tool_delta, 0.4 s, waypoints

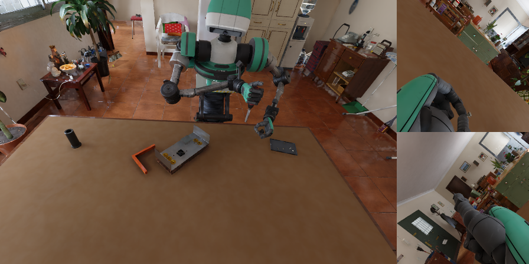R 338 385 690, 90 -10 -42, -43 -13 -89, 0, tips 66 94 80, 21 36 69, 5 32 58, -11 29 54, -27 36 68. L 355 639 710, -90 19 -40, -43 -10 90, 0, tips 17 -39 106, 19 -51 108, 7 -43 71, -10 -41 63, -22 -40 57. Base. Camera 1515, 5 68 74, 100 -7 0

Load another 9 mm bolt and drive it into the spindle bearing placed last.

R500498500504500501500t498501500i501501497m500503499r500502497l499501497 L524525551491533507500t500499499i500502499m499500500r500500500l500500500 B500500500
